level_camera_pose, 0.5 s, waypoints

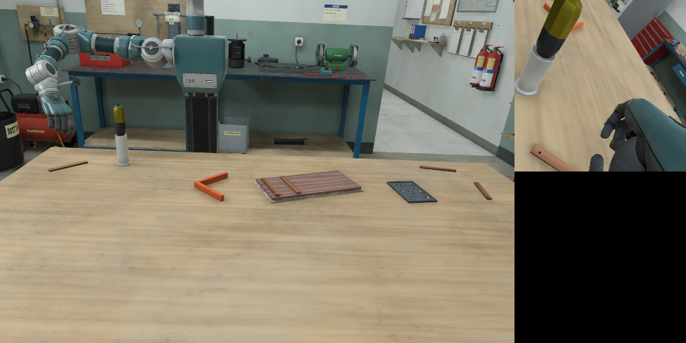R -620 415 1238, 0 100 -8, 72 -5 -69, 12, tips 18 28 106, 17 66 108, 7 44 74, -10 41 66, -22 39 59. Base. Camera 527, 2 38 92, 100 -4 0
R345604560500600492572495431012t500500500i500500500m500500500r500500500l500500500 B500500500

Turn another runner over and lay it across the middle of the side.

R343625560501600499571498430013i500501500
